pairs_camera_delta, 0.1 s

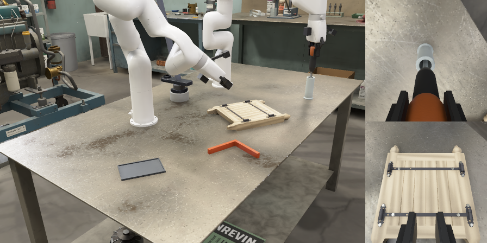R 181 -164 1428, 72 49 49, 35 36 -87, 20. L 643 -345 1643, 7 92 39, 21 37 -90, 37. Camera 596, -3 -92 -39

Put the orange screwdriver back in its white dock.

R: position x=+0 y=+0 z=+0 rotation rx=+0.2 ry=+0.0 rz=+0.1 grip=-1 | L: position x=+0 y=+15 z=+5 rotation rx=-0.1 ry=+0.2 rz=-0.1 grip=-37
